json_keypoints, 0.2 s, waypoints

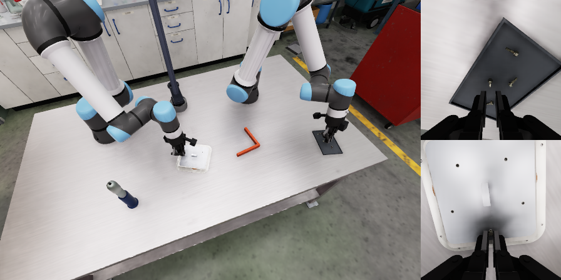R 350 -65 43, 6 7 -100, 82 -58 1, 5. L 529 639 44, 25 7 -97, -31 95 -1, 12. Camera 871 -69 829, -56 16 -81, 33 94 -4
{"right": {"points": [343.2, -74.0, 162.1, 340.1, -58.3, 42.5, 360.6, -72.7, 42.7]}, "left": {"points": [499.4, 630.2, 160.0, 524.2, 654.2, 44.0, 534.0, 623.7, 44.2]}}

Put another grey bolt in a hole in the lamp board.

{"right": {"points": [343.3, -74.1, 162.1, 342.1, -59.7, 42.6, 358.7, -71.4, 42.7]}, "left": {"points": [500.4, 630.0, 156.0, 525.6, 653.6, 40.0, 534.9, 623.0, 40.2]}}
